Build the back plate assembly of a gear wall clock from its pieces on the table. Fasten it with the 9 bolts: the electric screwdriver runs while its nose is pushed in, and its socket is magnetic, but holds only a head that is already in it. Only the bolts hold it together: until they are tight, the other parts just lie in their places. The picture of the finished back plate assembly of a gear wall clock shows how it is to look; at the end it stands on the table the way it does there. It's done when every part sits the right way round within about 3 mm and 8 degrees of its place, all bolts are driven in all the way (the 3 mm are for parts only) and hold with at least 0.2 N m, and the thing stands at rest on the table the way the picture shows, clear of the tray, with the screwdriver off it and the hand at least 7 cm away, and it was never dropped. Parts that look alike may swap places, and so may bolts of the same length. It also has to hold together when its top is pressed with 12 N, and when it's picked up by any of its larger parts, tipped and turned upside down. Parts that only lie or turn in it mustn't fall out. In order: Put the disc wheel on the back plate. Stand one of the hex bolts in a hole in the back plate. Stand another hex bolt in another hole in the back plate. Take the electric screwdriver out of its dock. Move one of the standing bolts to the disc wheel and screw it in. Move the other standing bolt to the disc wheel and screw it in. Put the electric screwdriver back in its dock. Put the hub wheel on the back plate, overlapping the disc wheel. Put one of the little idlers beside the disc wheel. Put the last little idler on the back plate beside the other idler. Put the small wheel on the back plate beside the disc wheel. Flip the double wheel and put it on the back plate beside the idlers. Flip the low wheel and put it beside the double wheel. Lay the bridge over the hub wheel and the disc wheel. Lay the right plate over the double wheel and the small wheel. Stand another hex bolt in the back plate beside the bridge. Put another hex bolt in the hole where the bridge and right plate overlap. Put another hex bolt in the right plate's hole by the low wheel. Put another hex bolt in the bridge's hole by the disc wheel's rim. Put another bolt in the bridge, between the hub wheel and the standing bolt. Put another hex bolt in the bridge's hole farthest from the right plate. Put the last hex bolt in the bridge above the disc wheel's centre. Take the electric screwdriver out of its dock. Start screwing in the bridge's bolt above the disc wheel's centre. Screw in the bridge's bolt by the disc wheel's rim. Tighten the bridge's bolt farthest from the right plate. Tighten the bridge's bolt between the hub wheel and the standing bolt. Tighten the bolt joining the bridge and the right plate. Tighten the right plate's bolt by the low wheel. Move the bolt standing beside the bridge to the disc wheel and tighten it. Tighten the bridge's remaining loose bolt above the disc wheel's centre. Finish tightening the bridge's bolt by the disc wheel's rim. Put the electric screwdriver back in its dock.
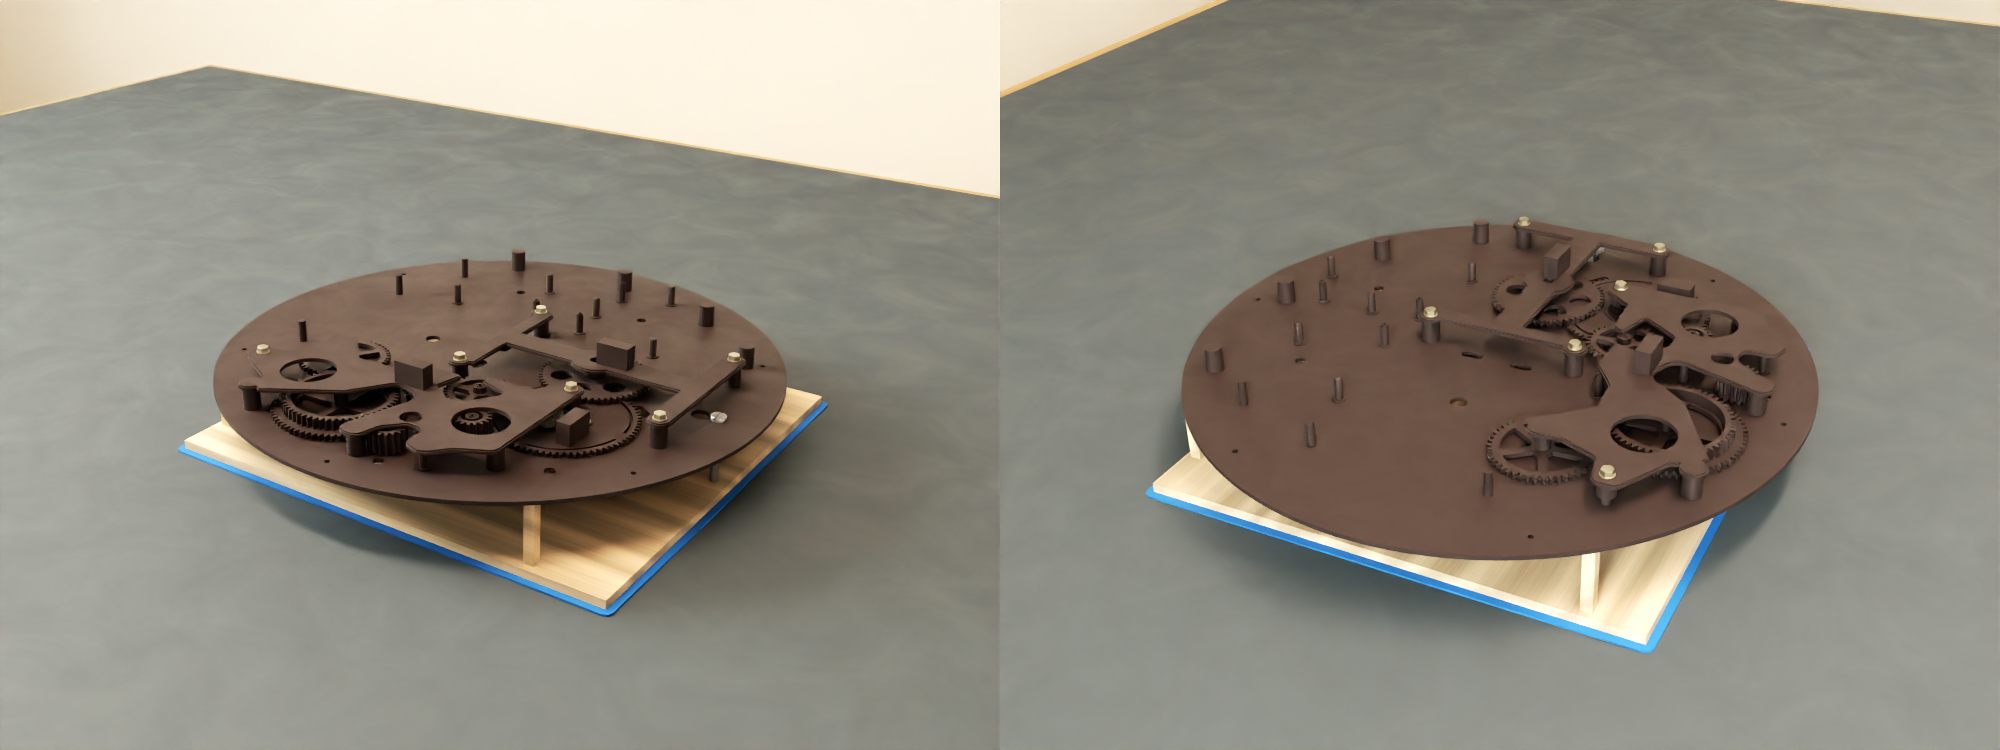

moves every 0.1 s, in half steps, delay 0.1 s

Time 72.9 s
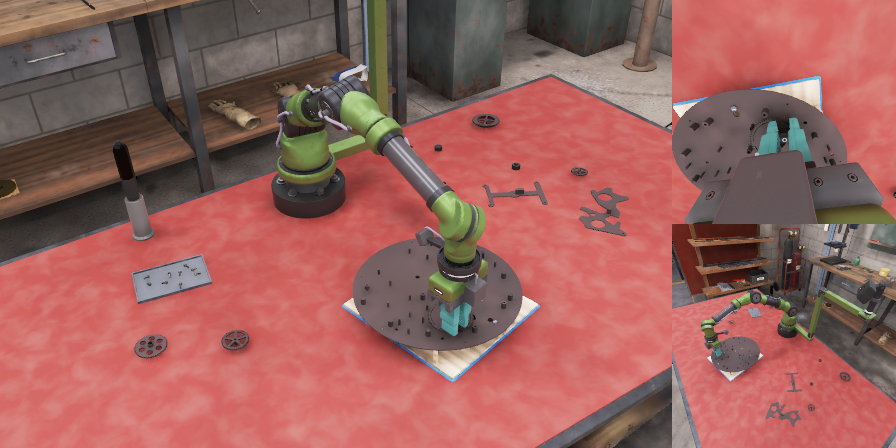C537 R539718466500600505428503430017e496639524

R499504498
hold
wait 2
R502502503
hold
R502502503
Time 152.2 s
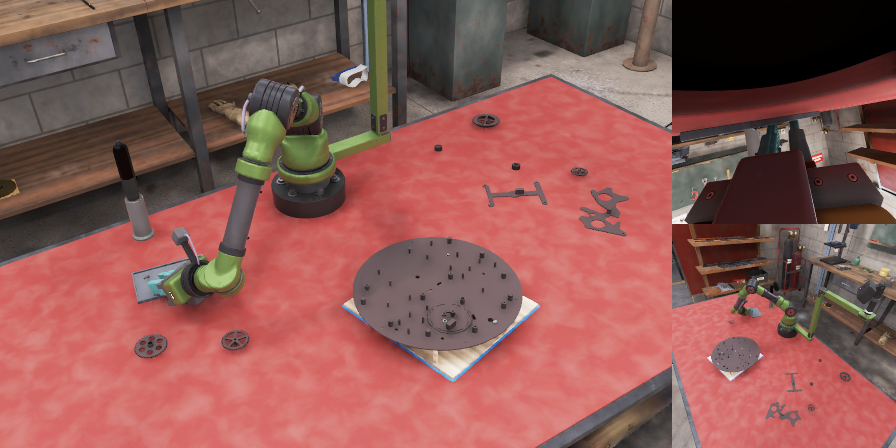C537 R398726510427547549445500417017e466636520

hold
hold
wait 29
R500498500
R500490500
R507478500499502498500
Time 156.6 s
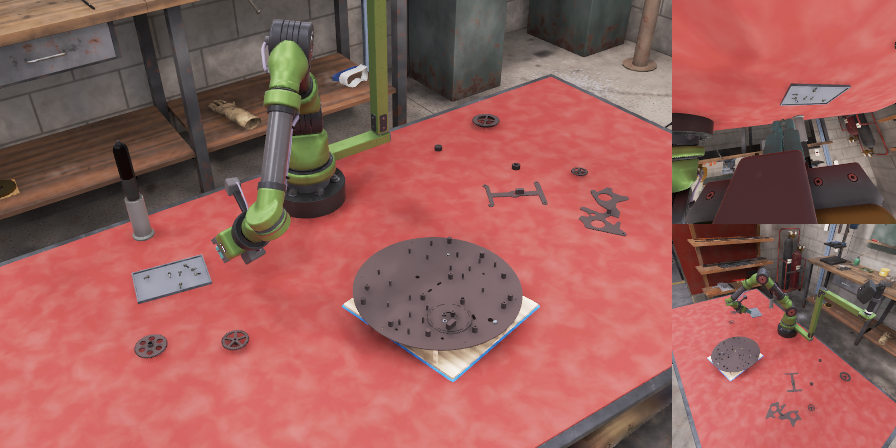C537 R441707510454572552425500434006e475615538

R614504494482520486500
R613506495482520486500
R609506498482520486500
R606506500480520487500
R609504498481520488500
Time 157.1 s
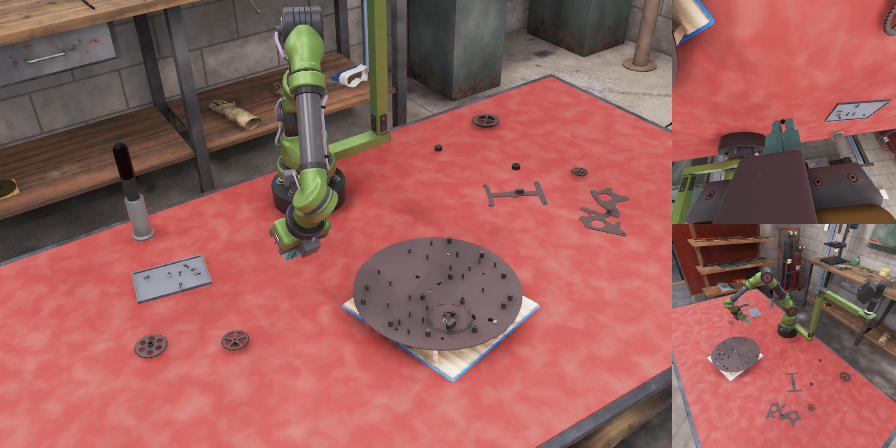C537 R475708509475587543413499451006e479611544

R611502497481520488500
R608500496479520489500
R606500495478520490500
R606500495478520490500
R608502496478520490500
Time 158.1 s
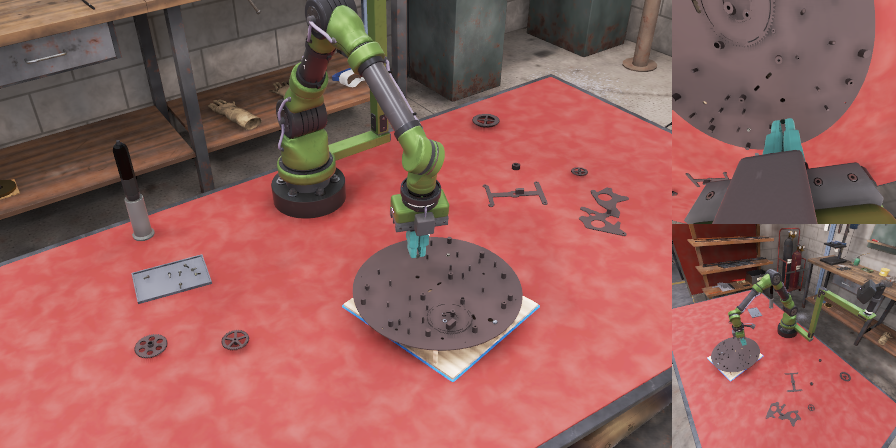C537 R532709506498599511401500484006e493610552

R602504493476518496500
R594508495479516497500
R581516497483516499500
R559530496486512500500
R536536497490506499500
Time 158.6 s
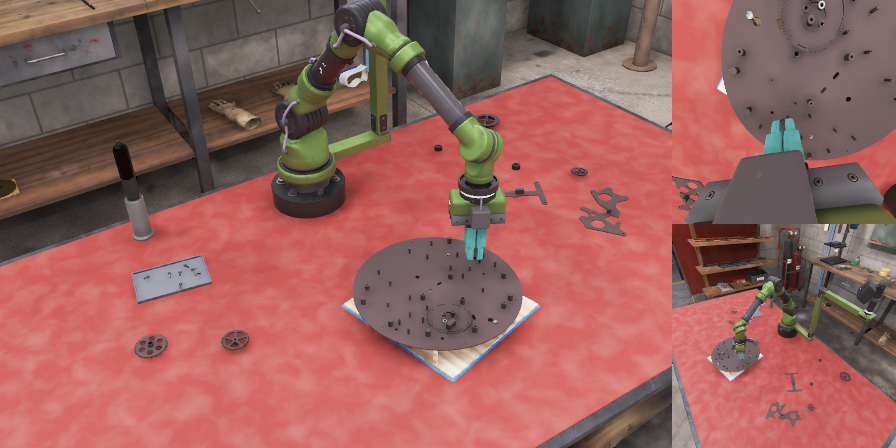C537 R555713505500600493400500500006e506615554

R513528499
R502516499
hold
R498502501
hold
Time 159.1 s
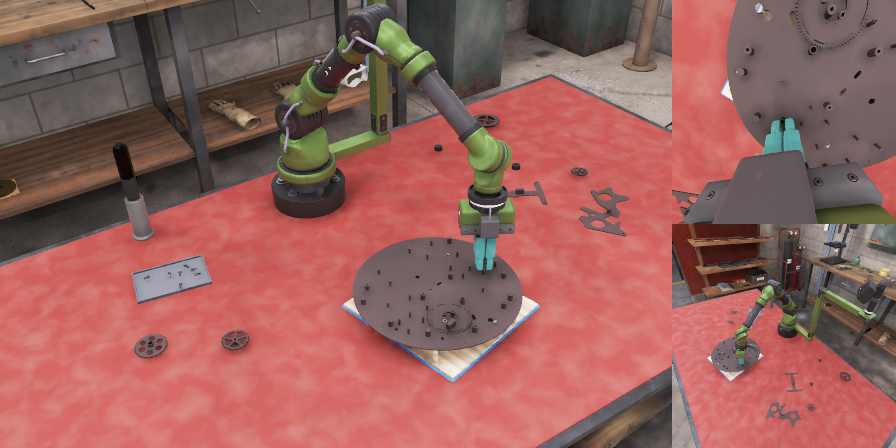C537 R557717505500600491400500500006e508617553

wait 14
R502500499
hold
hold
hold
hold
hold
hold
R500506500
R500510500
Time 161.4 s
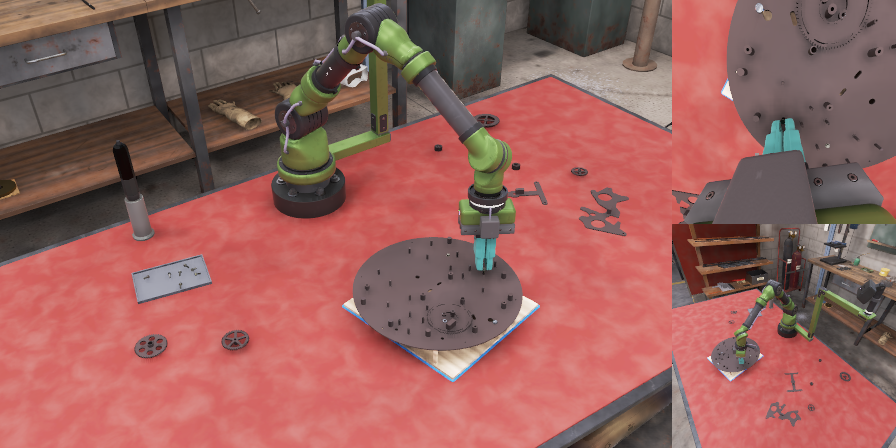C537 R557718505500600491400500500006e509617553

R500508500
R500504500
hold
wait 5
R500502500
R498504501
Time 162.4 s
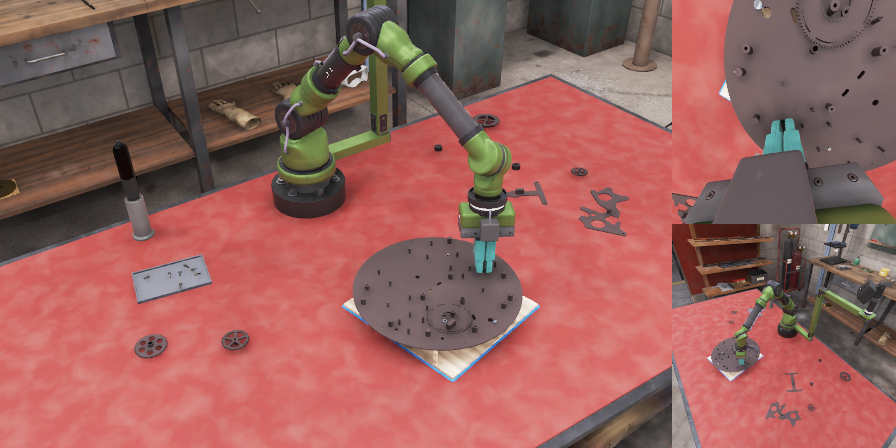C537 R557718505500600491400500500006e509618553

R498504501500500500514
R500502500500500500511
hold
hold
hold
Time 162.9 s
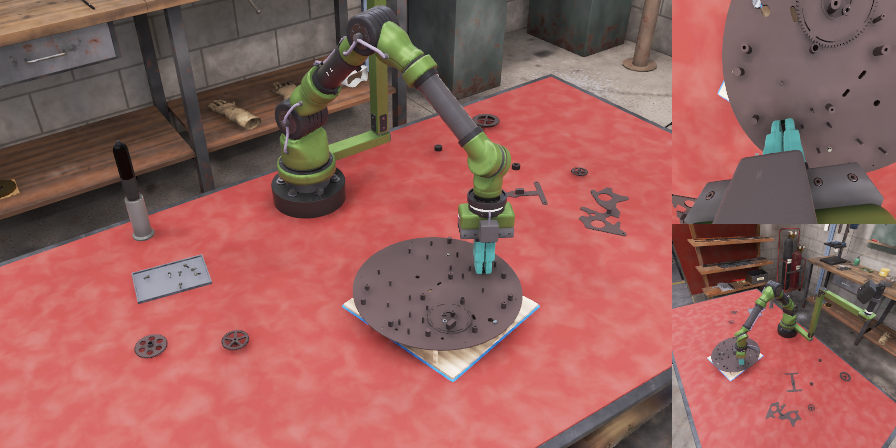C537 R557719505500600491400500500009e509618552

hold
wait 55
R500494500
R498486501500500500535
R487470499
R470454497
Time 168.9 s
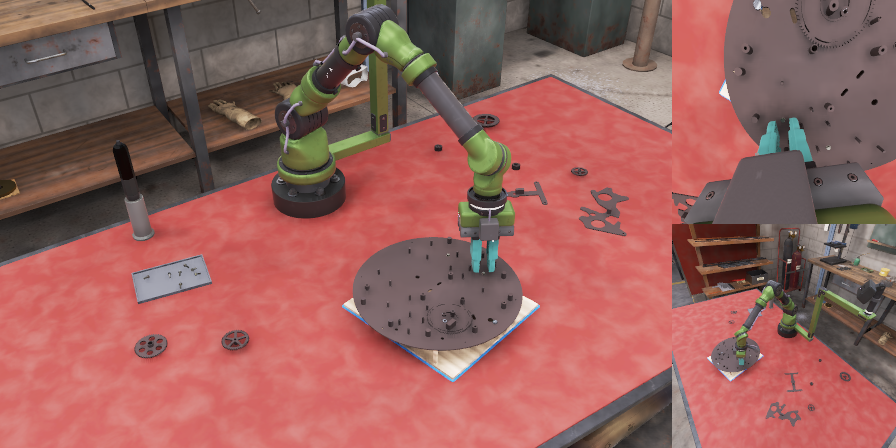C537 R557717505500600491400500500017e507616554

R447438498502500499500
R426430499503500501500
R412430503503500501500
R407434506503500501500
R409436510506502501500
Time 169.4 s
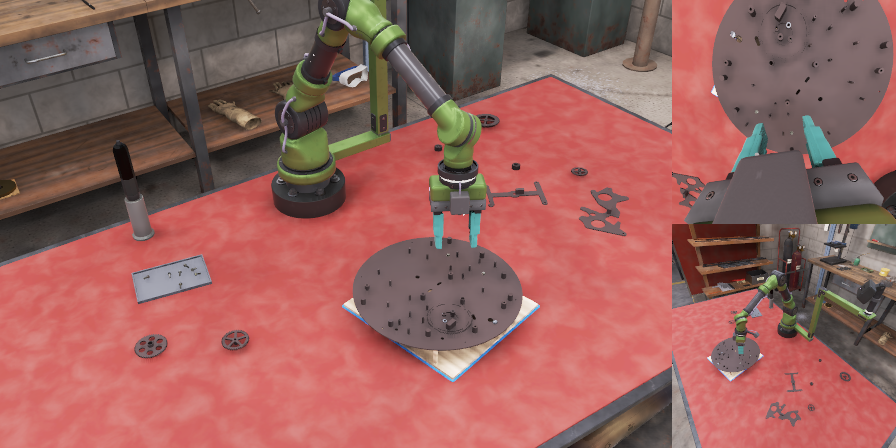C537 R536698505501600492400501500052e491605563

R413436512
R412434515503500501500
R412432517503500501500
R411432520504500502500
R409434521504500502500
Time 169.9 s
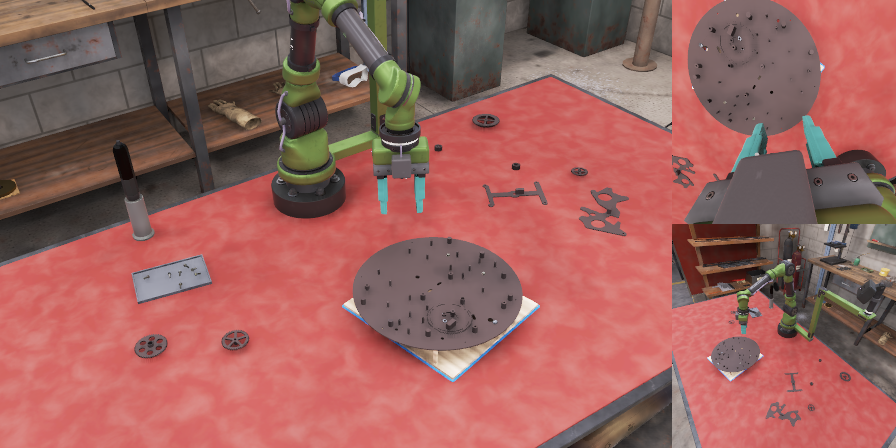C537 R514681509501600495400501501052e475599577

R410434519
R412434517503500501500
R411434520506500501500
R409436524
R406442523503500501500
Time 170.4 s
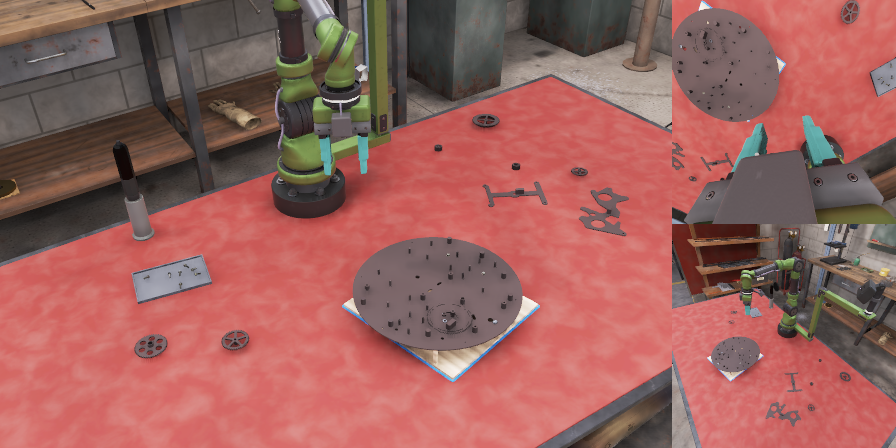C537 R490663515501600498400501501052e466598591

R401452522503500501500
R398470526
R397488531
R398498533501502502500
R403502533
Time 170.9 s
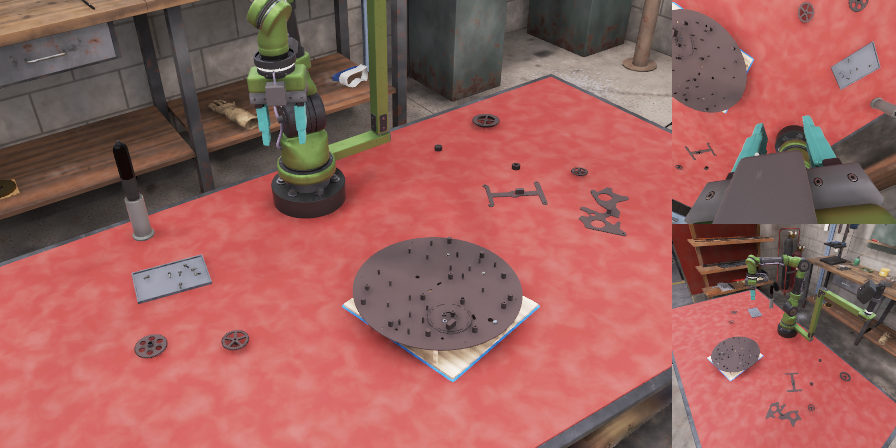C537 R463655523501600499400501501052e461600602

R400502532501504502500
R397504531501508502500
R399502530501508502500
R400496529501508502500
R400496529501510502500
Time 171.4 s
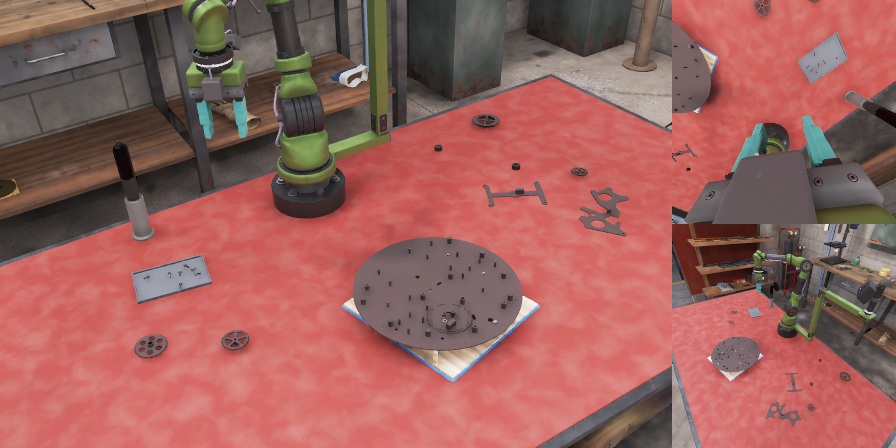C537 R435655532500600499400500506052e460601605

R400496532501510502500
R402496535500508500500
R404498539500508500500
R401502538501510502500
R400508537501510502500
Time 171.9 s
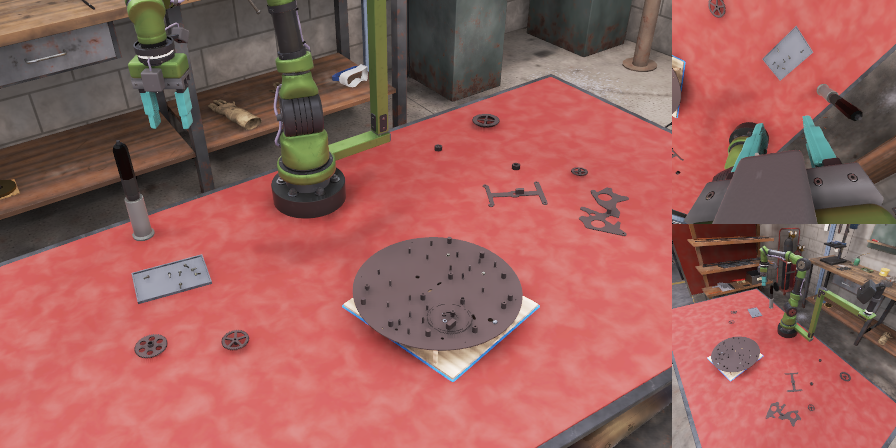C537 R408654542501600500401501515052e462599596

R404518539499508503500
R407528544499508503500e505508360
R417542540499508503500
R429556533501506502500
R453548520500504500500
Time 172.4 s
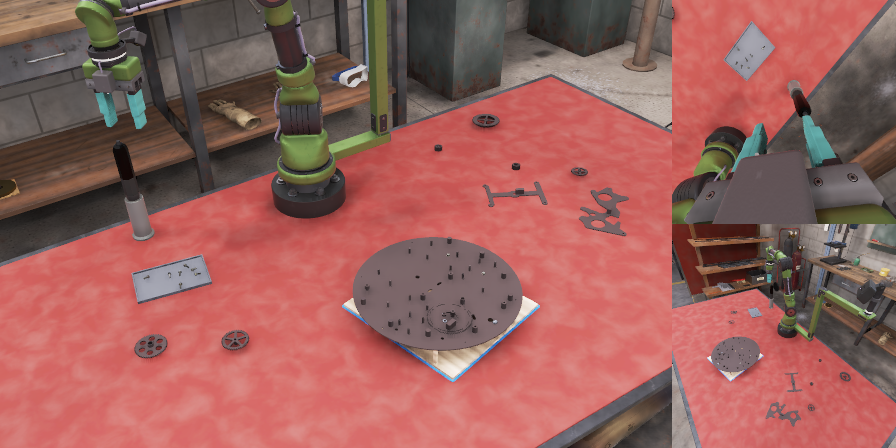C537 R384662553500600500403500523052e459602565

R474532511
R490516504
R498506501
hold
hold
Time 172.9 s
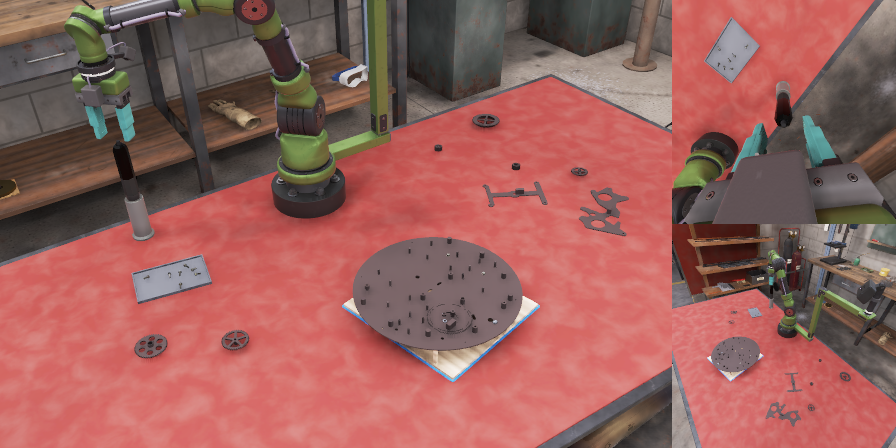C537 R379668556500600500403500524052e456603562

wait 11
R500502500500498500500
R500504500500494500500
R500508500500486500500
R502512499500476500500
R502520499500472500500
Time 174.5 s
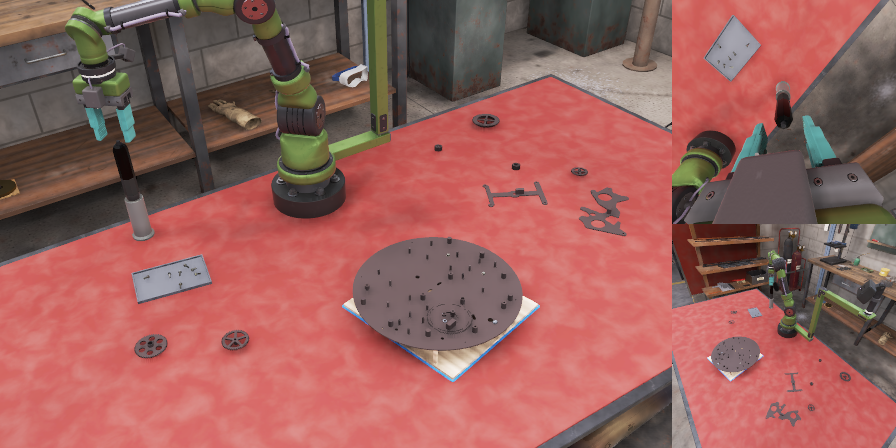C537 R379669556500600500401500516052e456603563

R503532498500476500500
R502544499500484500500
R501552497
R499556498
R499558498
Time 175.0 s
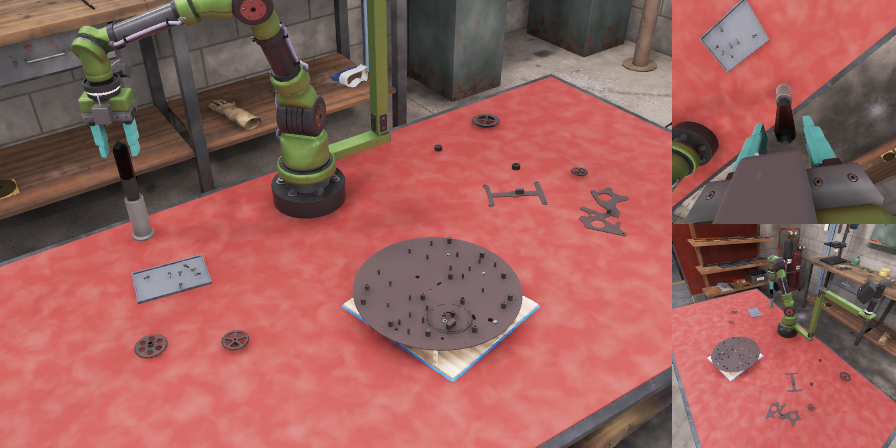C537 R379680555500600500400500500052e454604560

R498550501
R499534503
R501520502
hold
hold
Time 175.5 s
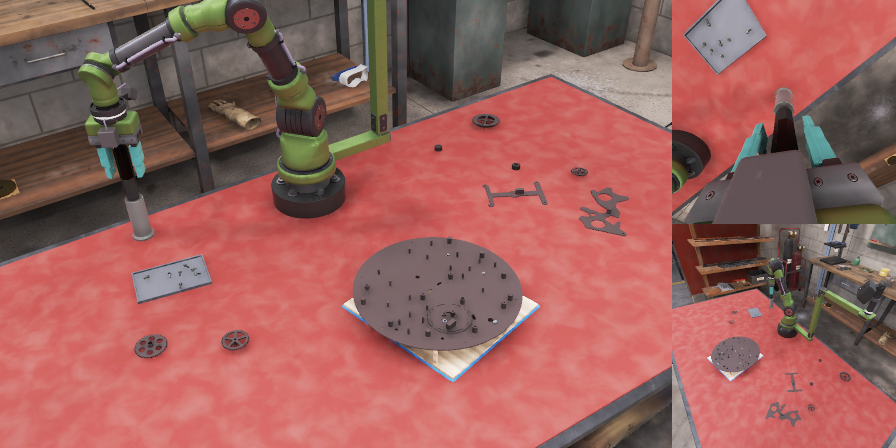C537 R379691555500600500400500501052e452606558

R498498501500500500460
R498498501500500500460
R500500500500500500460
R500500500500500500460
R500500500500500500470
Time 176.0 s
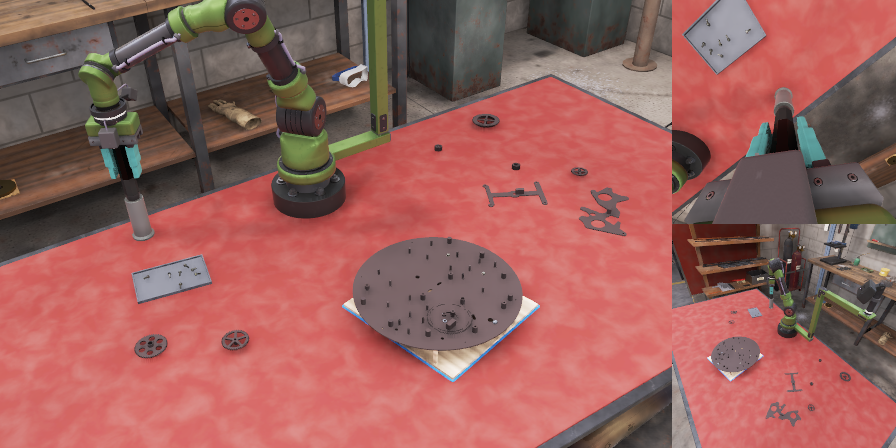C537 R379690556500600500400500501028e452606558

hold
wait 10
R499494498
R499476498
R497452499
R498432501
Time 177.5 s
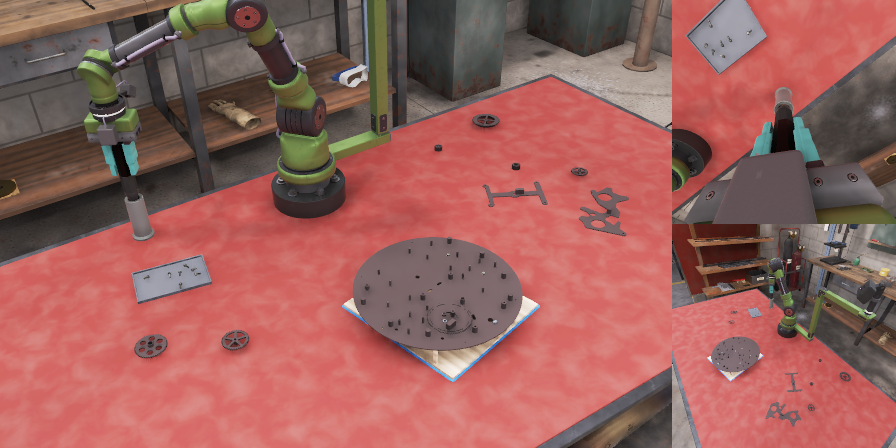C537 R379685555500600500400500501028e453605559

R503422501
R503422501
R501428502
R500440500
R500458500
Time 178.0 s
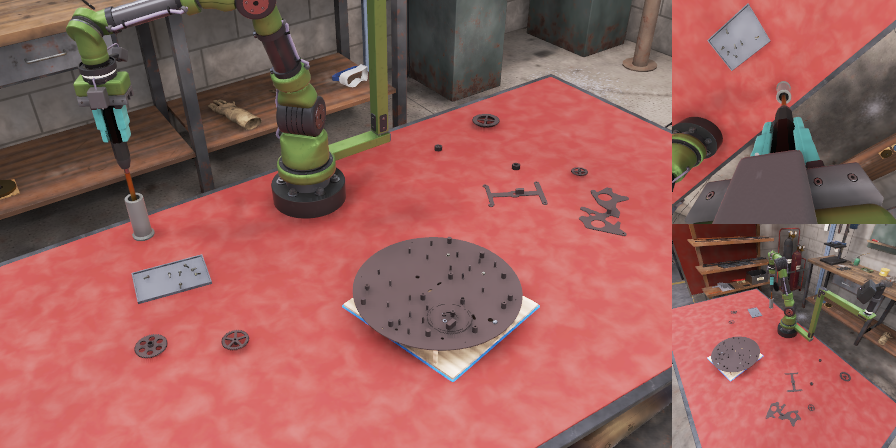C537 R379666556500600500400500501028e456602566

R500480500
Re502500496
hold
hold
hold
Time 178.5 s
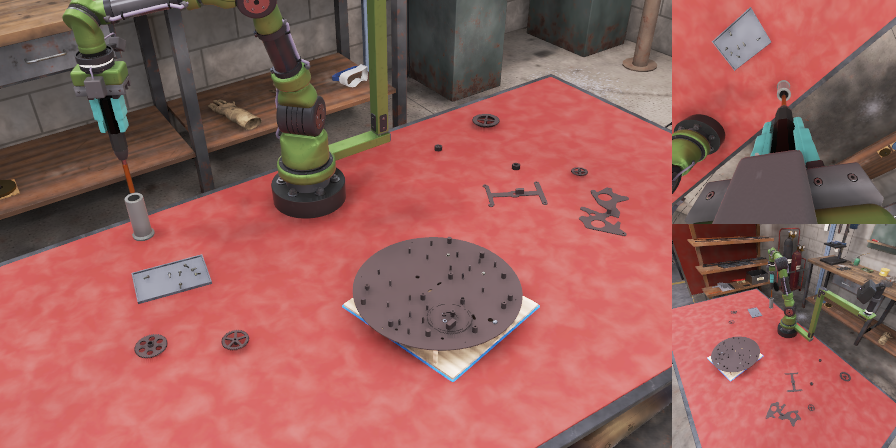C537 R379664556500600500400500501028e456602566

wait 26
R504494500
R515488498
R533478493
R555466489500498500500
R573464485
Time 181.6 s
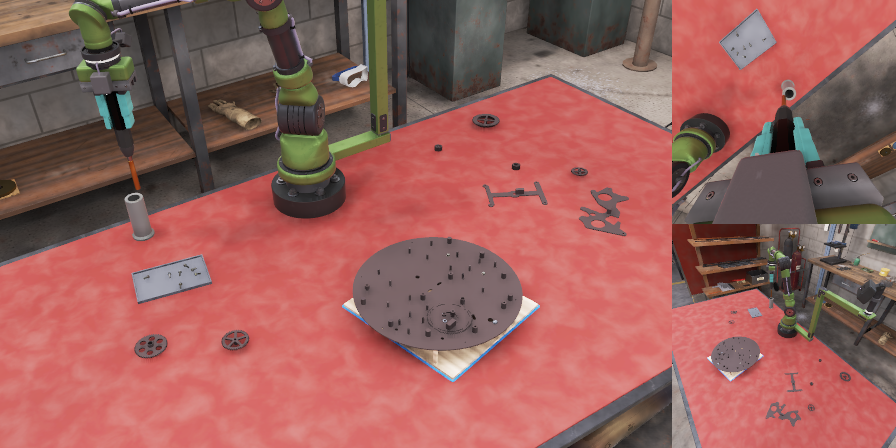C537 R386659554499600500400499500028e462599575

R589474480
R597484474
R599490473499498498500
R602494474
R603496473
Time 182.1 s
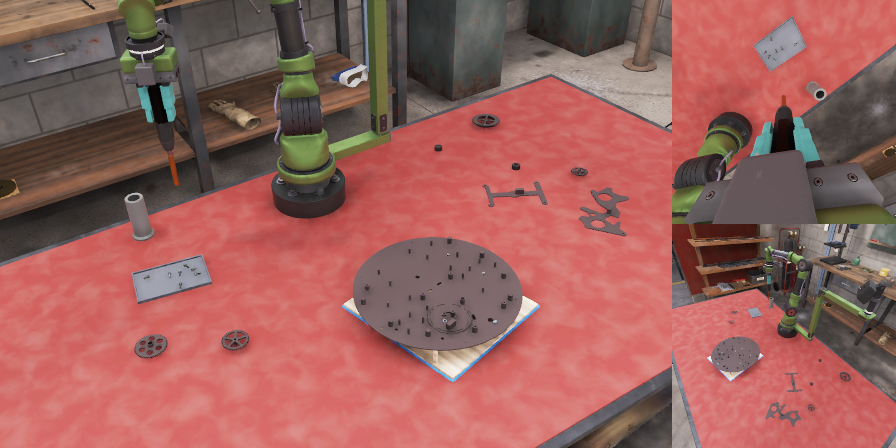C537 R415655547499600499400499499028e463600606

R603498473500498500500
R604498475
R603498476
R603498476
R603498473501498497500
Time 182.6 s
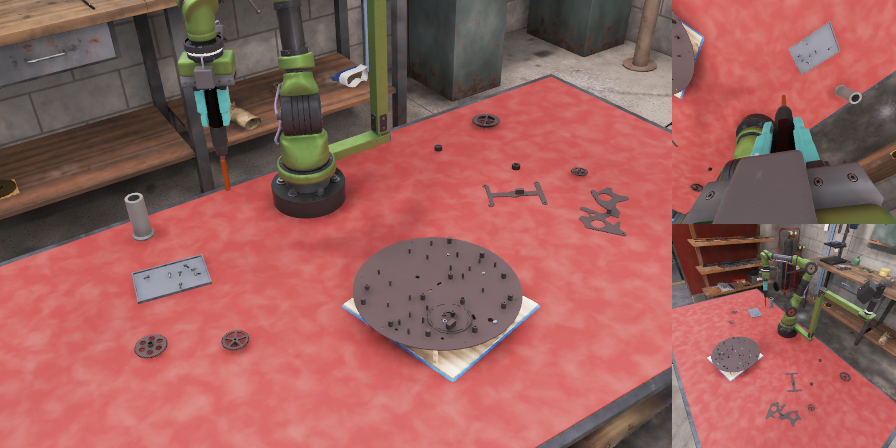C537 R440655540499600499400499498028e464603614

R604496470
R604496470
R603496473500498500500
R602498474
R602502474501498497500
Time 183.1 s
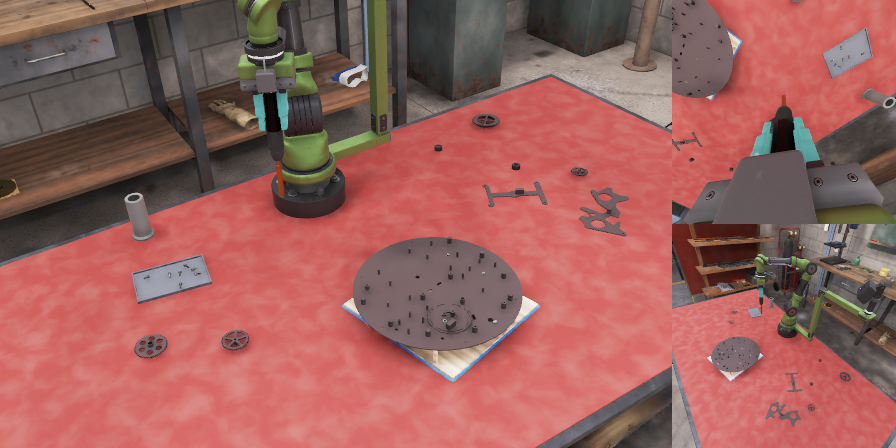C537 R468654533499600499400499496028e464602610

R603502476501498497500
R602500481
R602498481500498500500
R602496478
R601498477499498498500
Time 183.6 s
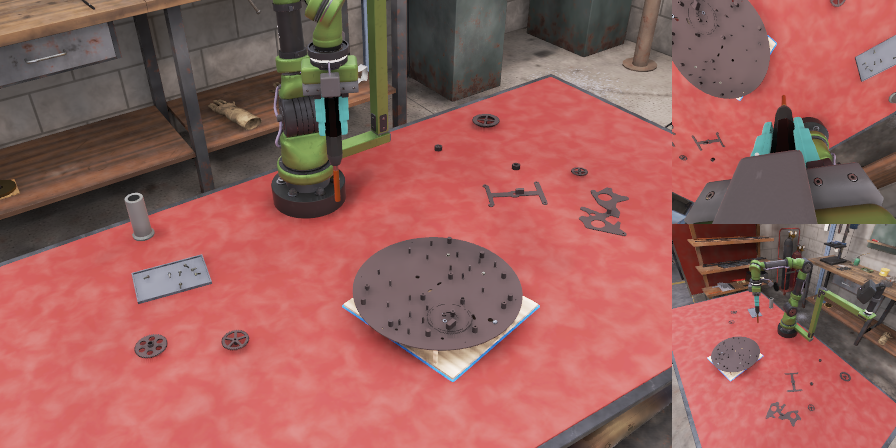C537 R495654527499600500400499495028e467599599

R599500478
R599508478
R600518475502498499500
R596532473
R592546473499498498500
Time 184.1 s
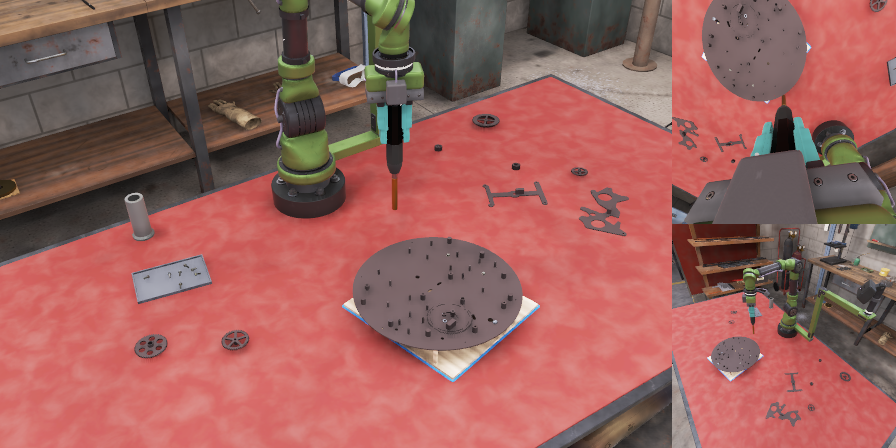C537 R524660520500600500400500493028e474598581

R585552477
R578552482
R563544487
R541532491
R525516494501498497500
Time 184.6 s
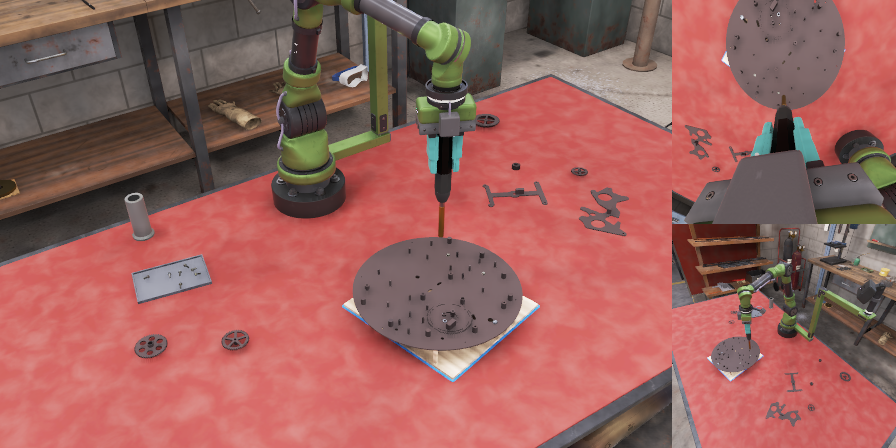C537 R541671516500600500400500493028e483601567

R510506496
R503500498500500500500
hold
hold
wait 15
R500502500
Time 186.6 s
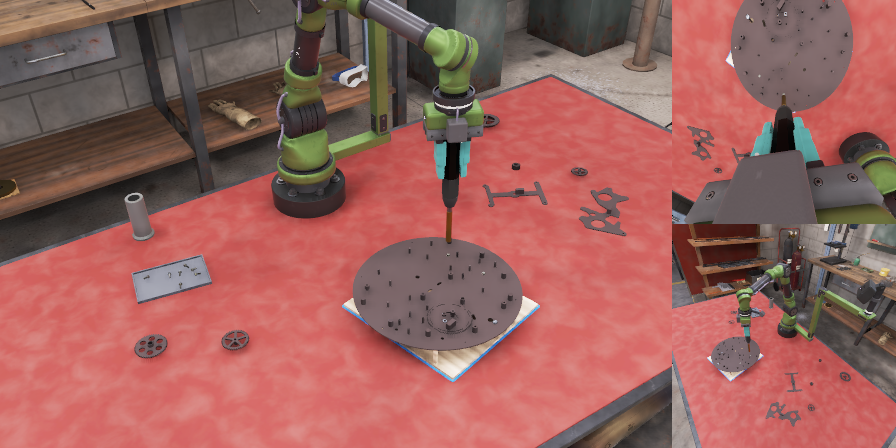C537 R542672515501600500400501492028e484602566

R500510500
R501522502
R502532503503500501500
R504534502
R503524501
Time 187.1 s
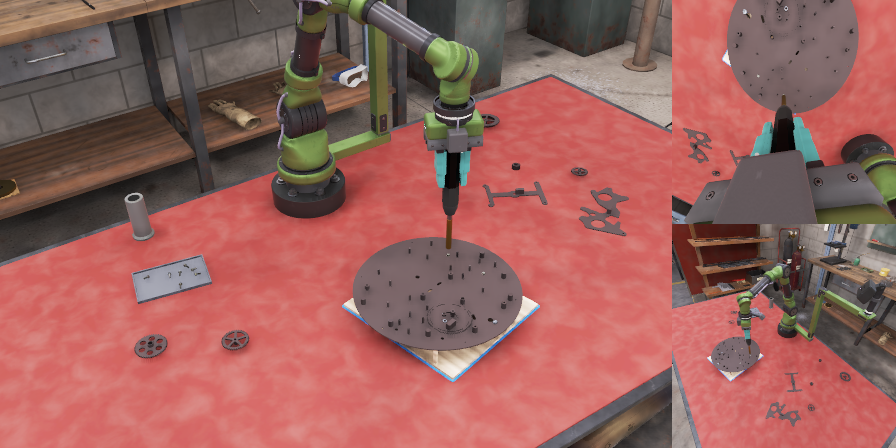C537 R542679516500600501400500492028e485603565

R500512500
R500502500
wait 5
R501498502
R500498504498500501500
hold
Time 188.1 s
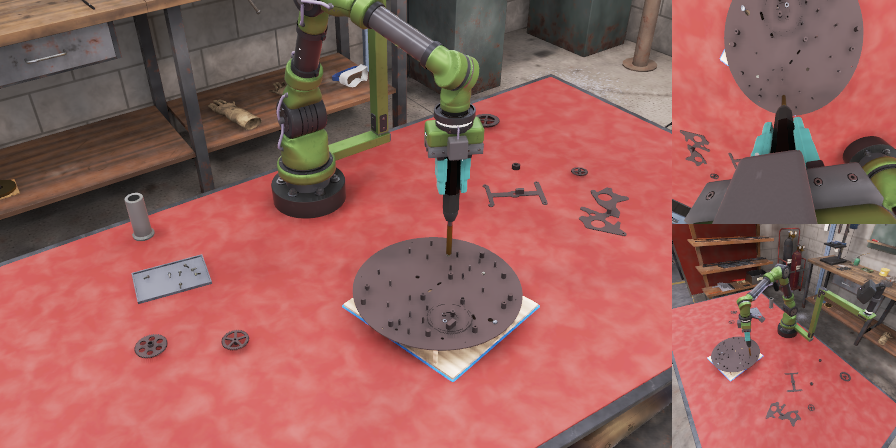C537 R542680516500600501400500492028e485603565

hold
hold
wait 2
R500502500
R502506499
R500508500
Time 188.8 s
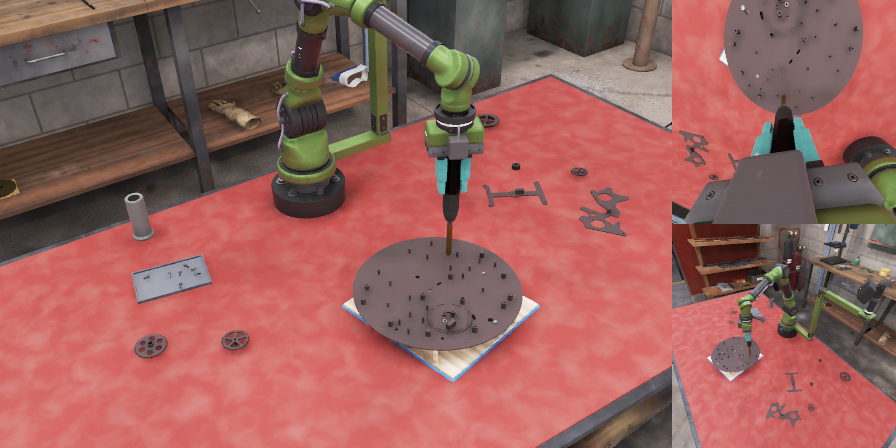C537 R542681516500600500400500492028e485603564

R500506500
R498508501
R500510500
R499510498
R498510501
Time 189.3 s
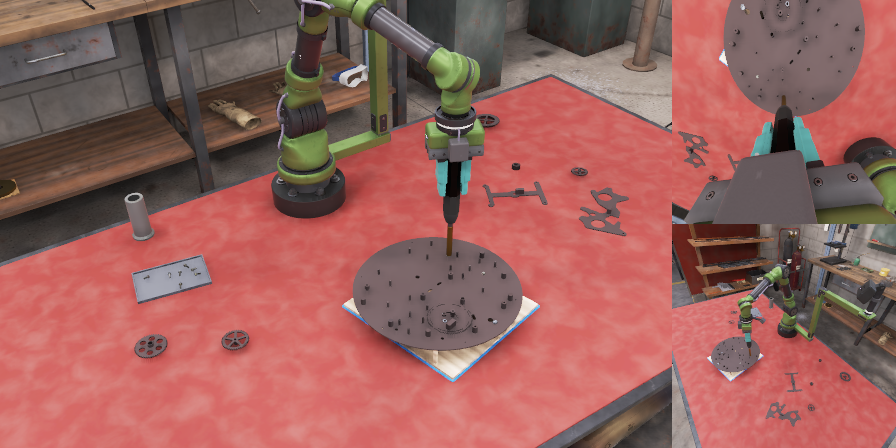C537 R542682516500600500400500492028e485603564

R499510503
hold
hold
hold
hold
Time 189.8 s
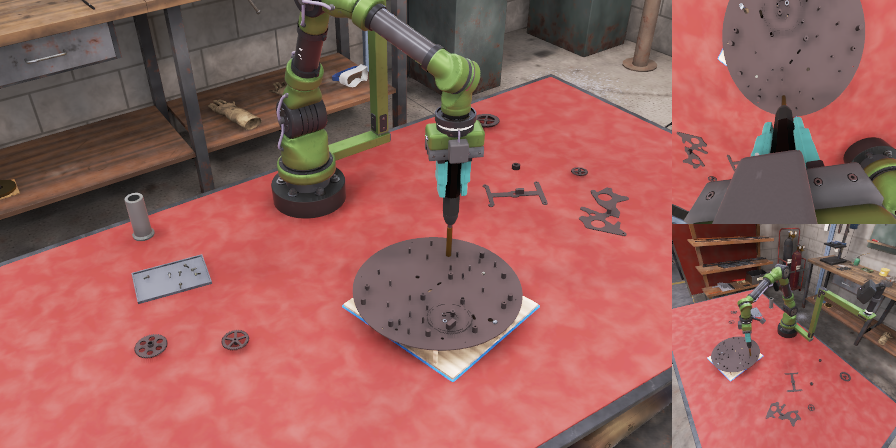C537 R542682516500600500400500492028e485603564

hold
hold
hold
hold
hold
